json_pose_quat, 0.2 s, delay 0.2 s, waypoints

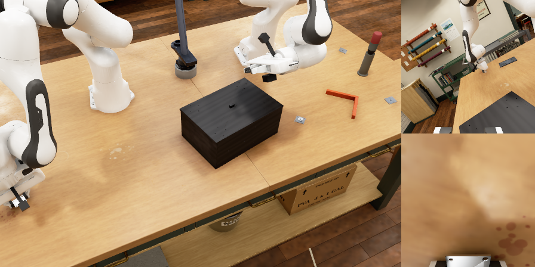R 420 -770 13, 0 0 -100, 31 -95 0, 36. L 449 49 289, -1 -100 0, -86 1 -51, 30. Camera 1279 -528 998, -64 30 -71, 43 91 0
{"right": {"position": [0.420, -0.770, 0.013], "rotation": [0.002, 0.988, 0.157, 0.002], "gripper": 0.036}, "left": {"position": [0.449, 0.049, 0.289], "rotation": [0.355, 0.349, -0.616, 0.611], "gripper": 0.030}}

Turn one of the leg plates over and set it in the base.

{"right": {"position": [0.421, -0.763, 0.039], "rotation": [-0.001, 0.988, 0.157, 0.000], "gripper": 0.029}}
